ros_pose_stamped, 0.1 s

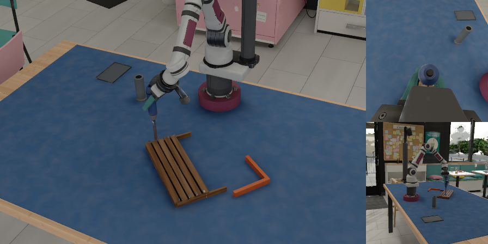R 353 -98 181, -12 -57 -81, -98 20 0, 30. Camera 1446 665 1130, -68 -40 -61, -46 88 -6
pose: {position: {x: 0.3529, y: -0.0976, z: 0.1811}, orientation: {x: 0.603, y: -0.737, z: 0.193, w: 0.237}}
gripper: {position: 0.0301}

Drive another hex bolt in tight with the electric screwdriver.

pose: {position: {x: 0.3529, y: -0.0976, z: 0.1791}, orientation: {x: 0.603, y: -0.737, z: 0.193, w: 0.236}}
gripper: {position: 0.0005}
